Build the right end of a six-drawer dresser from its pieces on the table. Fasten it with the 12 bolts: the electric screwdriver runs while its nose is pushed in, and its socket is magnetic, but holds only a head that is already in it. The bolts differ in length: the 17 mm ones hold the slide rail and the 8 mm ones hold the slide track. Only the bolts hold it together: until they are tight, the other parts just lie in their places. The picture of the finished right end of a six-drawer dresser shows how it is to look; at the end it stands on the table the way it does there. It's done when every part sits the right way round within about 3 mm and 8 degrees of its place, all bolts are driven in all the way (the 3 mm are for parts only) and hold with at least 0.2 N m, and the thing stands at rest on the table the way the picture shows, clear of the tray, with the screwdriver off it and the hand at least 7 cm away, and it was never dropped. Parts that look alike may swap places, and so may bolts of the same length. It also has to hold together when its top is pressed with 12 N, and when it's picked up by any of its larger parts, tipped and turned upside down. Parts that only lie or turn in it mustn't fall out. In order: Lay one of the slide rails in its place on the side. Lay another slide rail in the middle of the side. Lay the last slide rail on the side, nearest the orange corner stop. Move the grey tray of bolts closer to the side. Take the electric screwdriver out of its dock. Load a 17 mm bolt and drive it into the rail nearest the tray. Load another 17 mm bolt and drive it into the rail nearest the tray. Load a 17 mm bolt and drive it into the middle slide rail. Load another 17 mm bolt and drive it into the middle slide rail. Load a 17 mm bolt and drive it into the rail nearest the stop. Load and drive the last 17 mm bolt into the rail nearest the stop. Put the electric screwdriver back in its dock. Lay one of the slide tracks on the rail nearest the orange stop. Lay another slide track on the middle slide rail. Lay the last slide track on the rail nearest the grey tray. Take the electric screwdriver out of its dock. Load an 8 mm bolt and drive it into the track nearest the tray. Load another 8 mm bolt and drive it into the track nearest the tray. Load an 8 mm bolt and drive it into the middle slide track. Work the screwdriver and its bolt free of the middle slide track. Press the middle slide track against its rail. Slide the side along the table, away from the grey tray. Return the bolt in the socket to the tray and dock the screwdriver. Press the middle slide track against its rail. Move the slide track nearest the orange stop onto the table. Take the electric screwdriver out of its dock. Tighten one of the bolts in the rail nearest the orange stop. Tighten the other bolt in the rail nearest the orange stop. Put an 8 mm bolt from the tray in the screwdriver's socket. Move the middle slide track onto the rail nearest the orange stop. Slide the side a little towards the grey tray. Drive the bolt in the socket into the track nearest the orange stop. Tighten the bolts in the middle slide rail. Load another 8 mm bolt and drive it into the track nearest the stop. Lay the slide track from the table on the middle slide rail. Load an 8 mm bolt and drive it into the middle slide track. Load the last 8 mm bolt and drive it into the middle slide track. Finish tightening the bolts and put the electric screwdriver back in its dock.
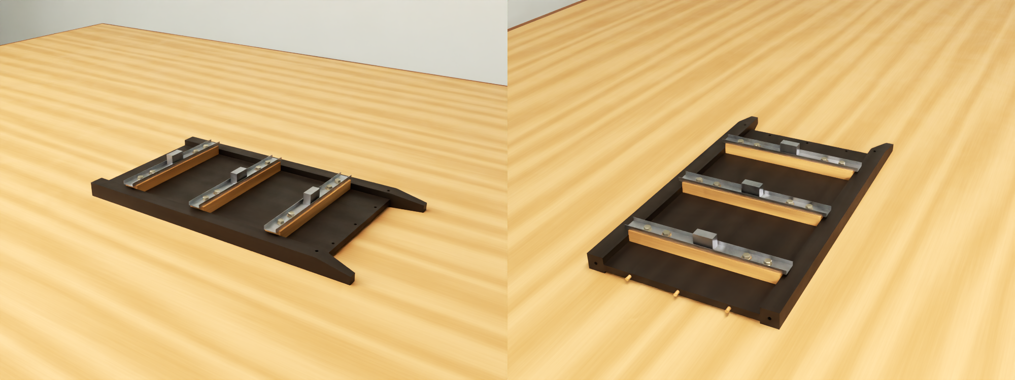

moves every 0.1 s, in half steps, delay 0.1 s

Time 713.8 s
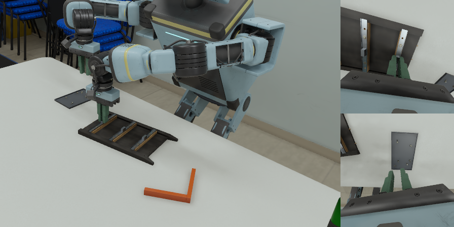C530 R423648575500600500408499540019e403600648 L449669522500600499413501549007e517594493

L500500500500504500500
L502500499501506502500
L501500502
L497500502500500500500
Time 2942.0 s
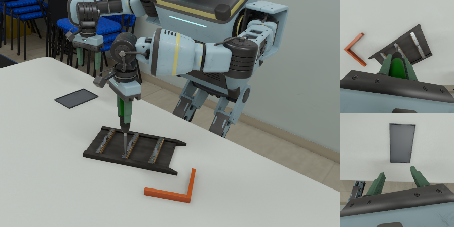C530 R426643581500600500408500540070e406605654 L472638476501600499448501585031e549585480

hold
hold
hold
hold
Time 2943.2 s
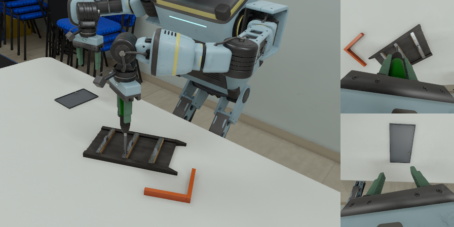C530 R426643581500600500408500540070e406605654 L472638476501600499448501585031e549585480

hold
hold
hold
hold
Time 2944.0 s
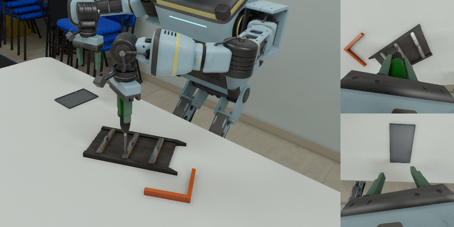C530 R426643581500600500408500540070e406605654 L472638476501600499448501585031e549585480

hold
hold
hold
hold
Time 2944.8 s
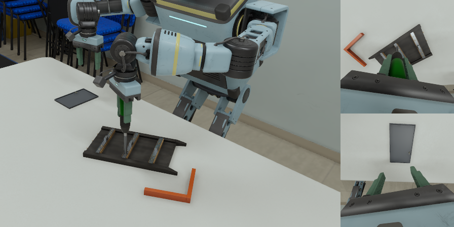C530 R426643581500600500408500540070e406605654 L472638476501600499448501585031e549585480

hold
hold
hold
hold
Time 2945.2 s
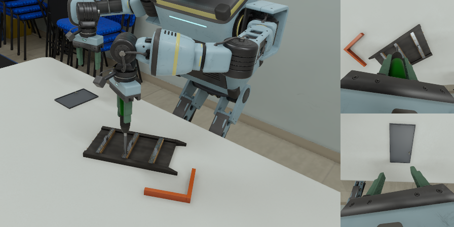C530 R426643581500600500408500540070e406605654 L472638476501600499448501585031e549585480

hold
hold
hold
hold
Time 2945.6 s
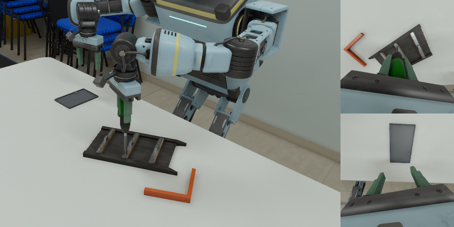C530 R426643581500600500408500540070e406605654 L472638476501600499448501585031e549585480

hold
hold
hold
hold
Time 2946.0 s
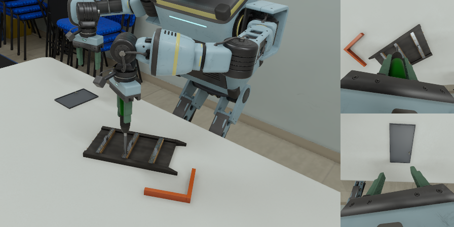C530 R426643581500600500408500540070e406605654 L472638476501600499448501585031e549585480

hold
hold
hold
hold
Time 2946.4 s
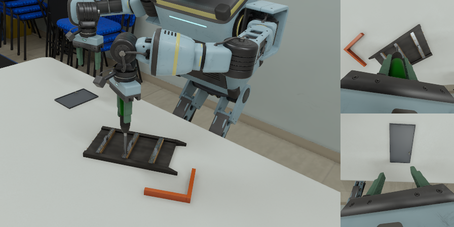C530 R426643581500600500408500540070e406605654 L472638476501600499448501585031e549585480

hold
hold
hold
hold
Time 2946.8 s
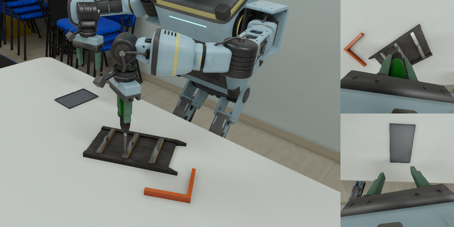C530 R426643581500600500408500540070e406605654 L472638476501600499448501585031e549585480

hold
hold
L500502503
hold
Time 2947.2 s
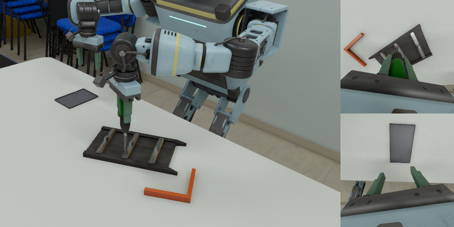C530 R426643581500600500408500540070e406605654 L472638476501600499448501585031e549585480

hold
hold
hold
hold
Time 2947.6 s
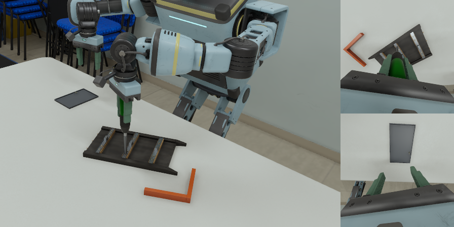C530 R426643581500600500408500540070e406605654 L472638477500600499448501585031e549585480

hold
hold
hold
hold
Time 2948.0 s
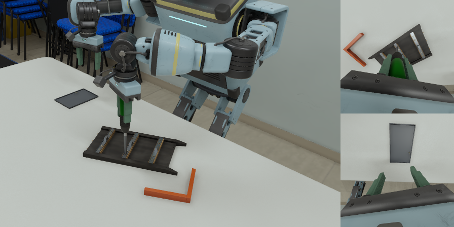C530 R426643581500600500408500540070e406605654 L472638477500600499448501585031e549585480

hold
hold
hold
hold
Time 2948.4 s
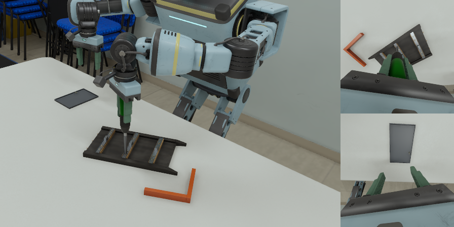C530 R426643581500600500408500540070e406605654 L472638477500600499448501585031e549585480

hold
hold
hold
hold
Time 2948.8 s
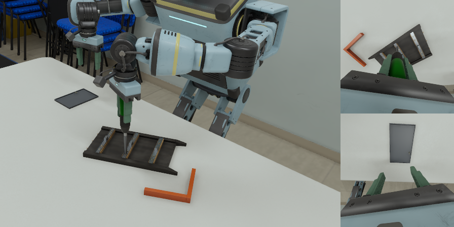C530 R426643581500600500408500540070e406605654 L472638477500600499448501585031e549585480

hold
hold
hold
hold
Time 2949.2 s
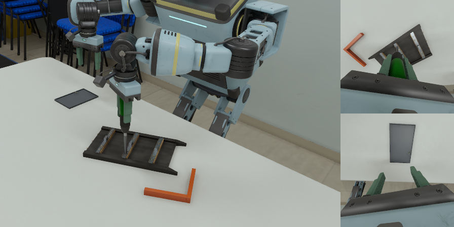C530 R426643581500600500408500540070e406605654 L472638477500600499448501585031e549585480

hold
hold
hold
hold
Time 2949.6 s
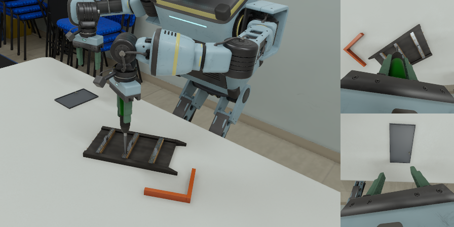C530 R426643581500600500408500540070e406605654 L472638477500600499448501585031e549585480

hold
hold
hold
hold
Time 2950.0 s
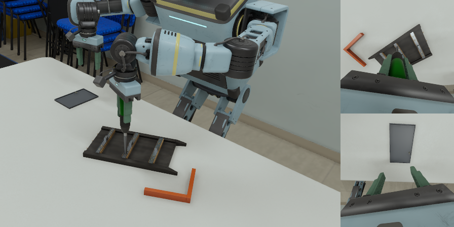C530 R426643581500600500408500540070e406605654 L472638477500600499448501585031e549585480

hold
hold
hold
hold
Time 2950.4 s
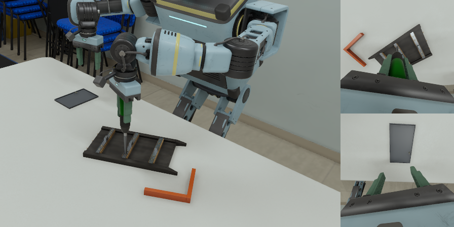C530 R426643581500600500408500540070e406605654 L472638477500600499448501585031e549585480

hold
hold
hold
hold
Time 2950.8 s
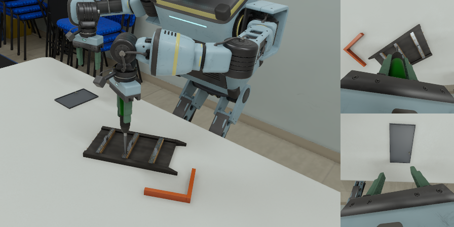C530 R426643581500600500408500540070e406605654 L472638477500600499448501585031e549585480

hold
hold
hold
hold
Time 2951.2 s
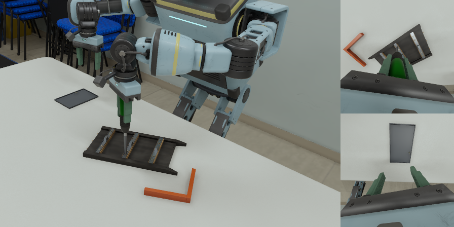C530 R426643581500600500408500540070e406605654 L472638477500600499448501585031e549585480

hold
hold
hold
hold
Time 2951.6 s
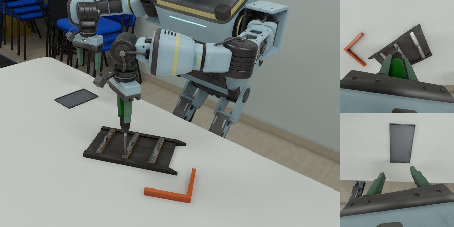C530 R426643581500600500408500540070e406605654 L472638477500600499448501585031e549585480

hold
hold
hold
hold
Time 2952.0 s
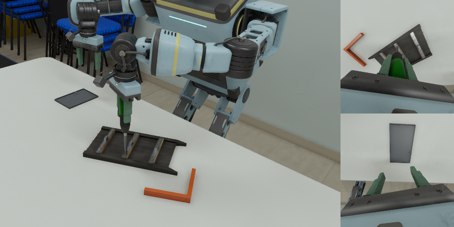C530 R426643581500600500408500540070e406605654 L472638477500600499448501585031e549585480

hold
hold
hold
hold
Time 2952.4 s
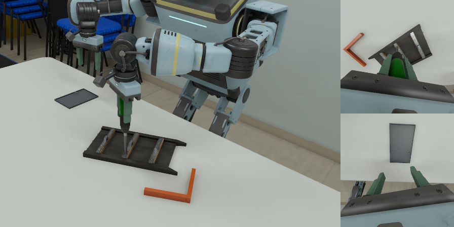C530 R426643581500600500408500540070e406605654 L472638477500600499448501585031e549585480

hold
hold
hold
hold
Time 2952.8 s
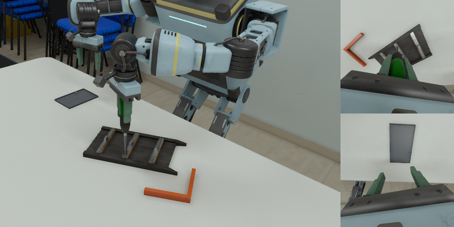C530 R426643581500600500408500540070e406605654 L472638477500600499448501585031e549585480

hold
hold
hold
hold
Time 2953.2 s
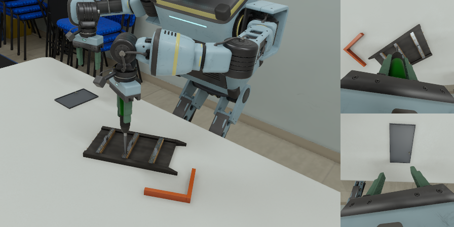C530 R426643581500600500408500540070e406605654 L472638477500600499448501585031e549585480

hold
hold
hold
hold
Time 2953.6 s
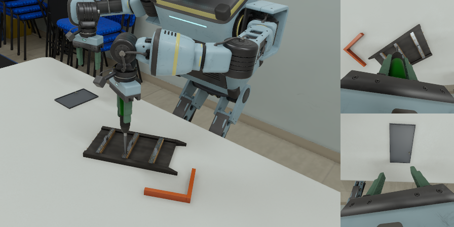C530 R426643581500600500408500540070e406605654 L472638477500600499448501585031e549585480

hold
hold
hold
hold
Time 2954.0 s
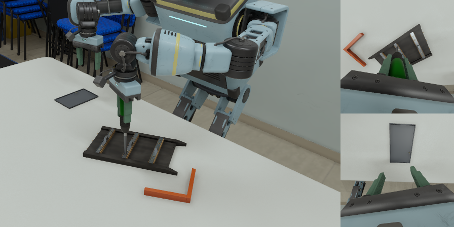C530 R426643581500600500408500540070e406605654 L472638477500600499448501585031e549585480

hold
hold
L500502500
L500504500
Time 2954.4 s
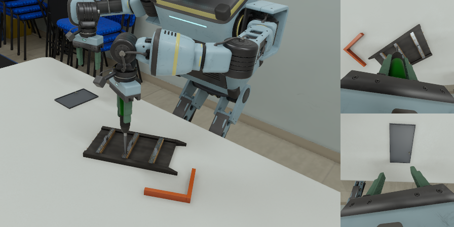C530 R426643581500600500408500540070e406605654 L472638477500600499448501585031e549585480

L500506500
L500508500
L500510500
hold
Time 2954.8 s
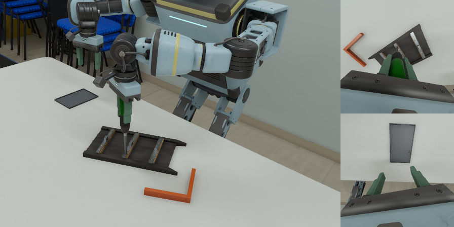C530 R426643581500600500408500540070e406605654 L472638477501600499448501585031e549585480

L500508500
L497508500
hold
L500508500
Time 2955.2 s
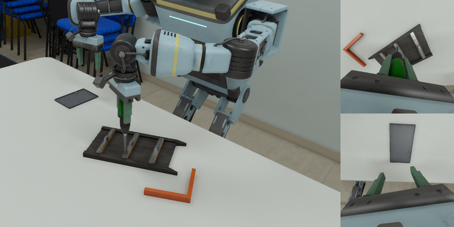C530 R426643581500600500408500540070e406605654 L472638477501600499448501585031e549585481

hold
L502508499
hold
L500508500
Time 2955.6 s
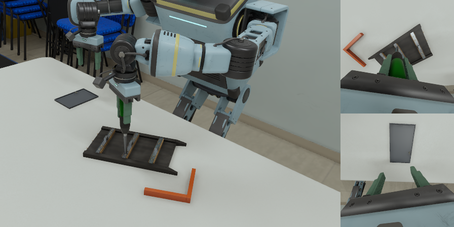C530 R426643581500600500408500540070e406605654 L472638477501600499448501585031e549585480

L500510500
hold
hold
hold
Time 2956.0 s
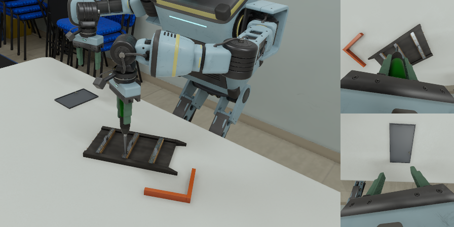C530 R426643581500600500408500540070e406605654 L472639477501600499448501585031e549586480

L499508498
hold
hold
L499510498
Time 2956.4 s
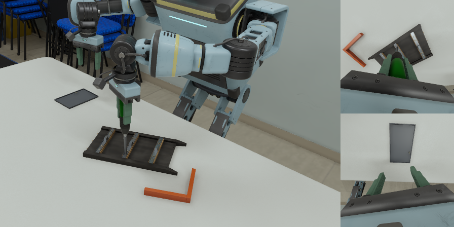C530 R426643581500600500408500540070e406605654 L472639477501600499448501585031e549586480

hold
hold
L498508501
L498510501
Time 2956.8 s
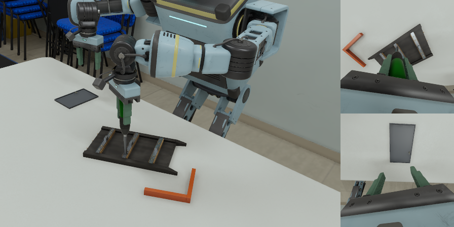C530 R426643581500600500408500540070e406605654 L472639477501600500448501585031e548586481

L500510500501500502500
hold
hold
hold
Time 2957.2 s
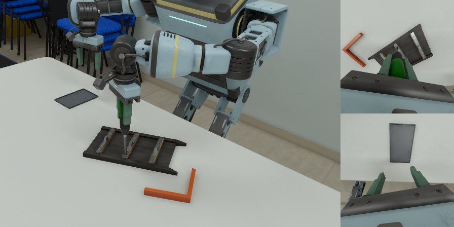C530 R426643581500600500408500540070e406605654 L472639477501600500448501585031e549586480

hold
hold
L497506500
L497502500
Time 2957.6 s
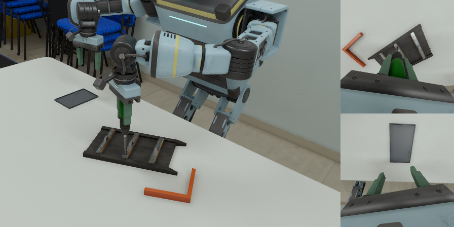C530 R426643581500600500408500540070e406605654 L472639477501600500448501585031e549586480

L500500500
L500500500
L500500500
hold
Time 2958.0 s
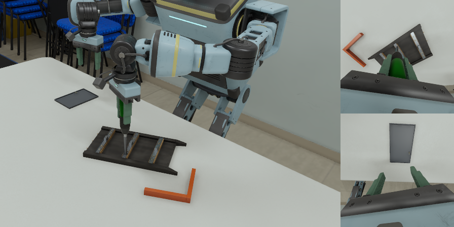C530 R426643581500600500408500540070e406605654 L472639477501600500448501585031e549586480

hold
hold
hold
hold
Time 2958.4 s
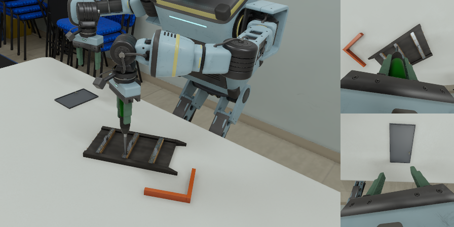C530 R426643581500600500408500540070e406605654 L472638477501600500448501585031e549586480

hold
hold
hold
hold
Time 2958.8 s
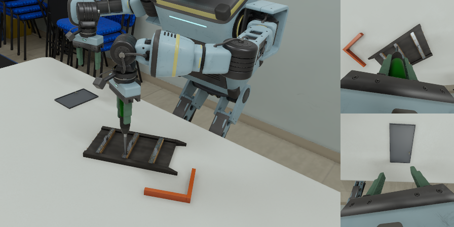C530 R426643581500600500408500540070e406605654 L472638477501600500448501585031e549586480

hold
hold
hold
hold
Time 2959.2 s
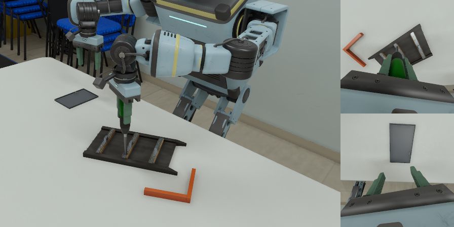C530 R426643581500600500408500540070e406605654 L472638477501600500448501585031e549586480

hold
hold
hold
hold
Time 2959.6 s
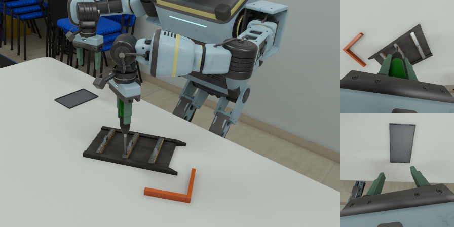C530 R426643581500600500408500540070e406605654 L472638477501600500448501585031e549586480

hold
hold
hold
hold
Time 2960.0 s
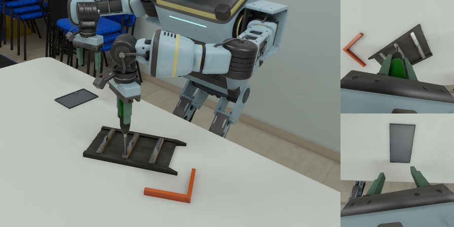C530 R426643581500600500408500540070e406605654 L472638477501600500448501585031e549586480

hold
hold
hold
hold
